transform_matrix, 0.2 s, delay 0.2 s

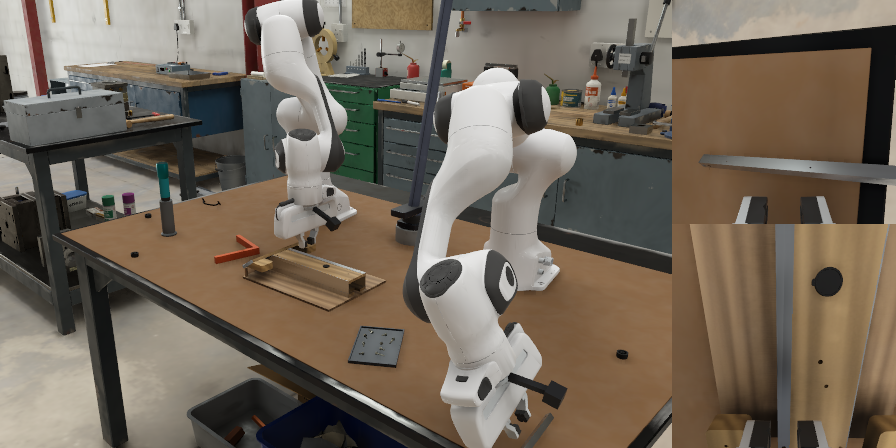R 376 -49 88, -1 2 -100, 100 6 0, 17. L 642 715 55, -33 32 -89, 94 9 -32, 21. Camera 1456 1134 686, -67 -67 -33, -70 71 -1
right matrix: -0.060 0.998 -0.006 0.376 0.998 0.060 0.017 -0.049 0.017 -0.005 -1.000 0.088; gripper: 0.017
left matrix: 0.024 0.944 -0.329 0.642 0.942 0.089 0.325 0.715 0.336 -0.318 -0.887 0.055; gripper: 0.021

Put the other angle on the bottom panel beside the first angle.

right matrix: -0.060 0.998 -0.006 0.376 0.998 0.060 0.018 -0.049 0.018 -0.005 -1.000 0.088
left matrix: 0.562 0.792 -0.240 0.691 0.788 -0.423 0.448 0.717 0.253 -0.440 -0.861 0.055
